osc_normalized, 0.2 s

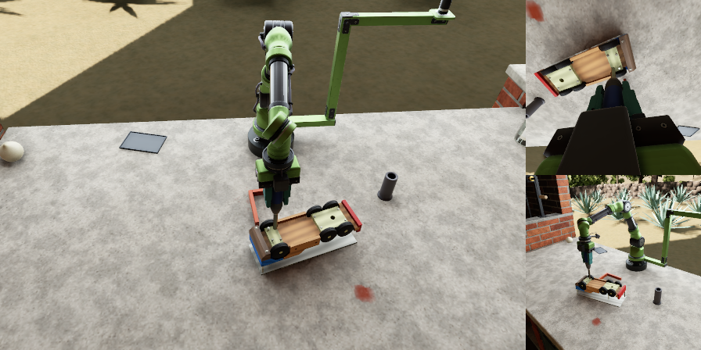R 455 -31 977, 0 1 -100, 12 -99 -1, 33. Camera 1060 -115 1685, -70 6 -71, 7 100 1

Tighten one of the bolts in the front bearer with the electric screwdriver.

[0.000, 0.000, -0.005, 0.000, 0.000, 0.000, 1.00]
